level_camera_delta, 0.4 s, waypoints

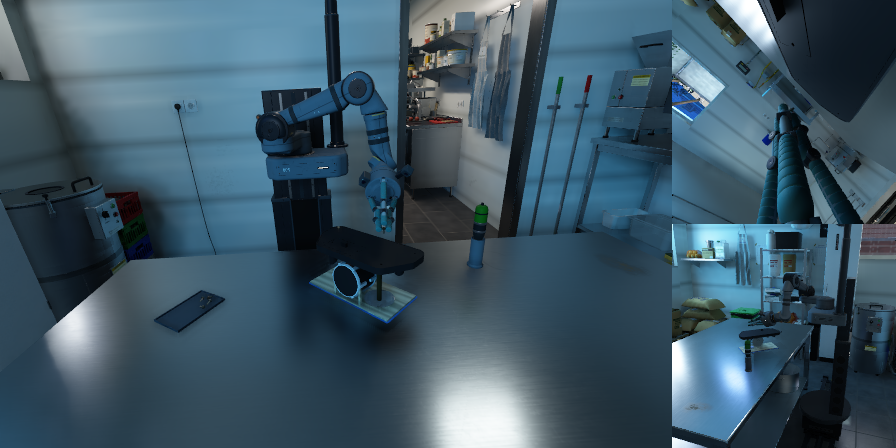R 104 305 739, -11 31 -94, 1 95 31, 12. Base. Camera 512, -2 37 93, 100 5 0

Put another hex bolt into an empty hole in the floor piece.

R543527503492485498495
